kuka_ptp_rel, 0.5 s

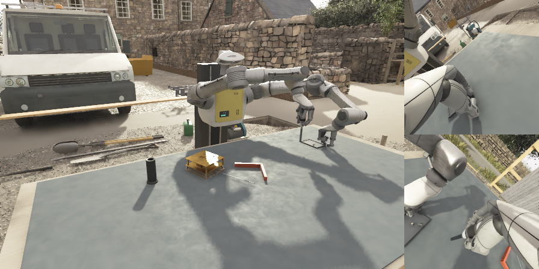R joints 112 21 -78 75 -100 87 -103, 588 156 164, -8 -7 -99, 100 1 -8, 20, tips 15 29 134, 26 66 136, 7 64 135, -11 45 62. L joints 94 54 -116 59 -53 103 7, 611 350 5, 0 0 -100, 100 -10 0, 1, tips 18 -38 122, 19 -63 124, 7 -47 80, -11 -43 71. Torso joints 505. Base. Camera 1468 -893 549, -84 43 -33, 46 89 -1

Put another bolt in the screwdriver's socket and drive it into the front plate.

R: PTP_REL {A1 -2.11, A2 14.68, A3 0.55, A4 11.95, A5 1.99, A6 1.11, A7 -0.81}
R: GRIP(4.8)
L: PTP_REL {A1 -0.03, A2 0.08, A3 0.00, A4 0.03, A5 -0.02, A6 -0.04, A7 -0.08}
L: GRIP(1.4)
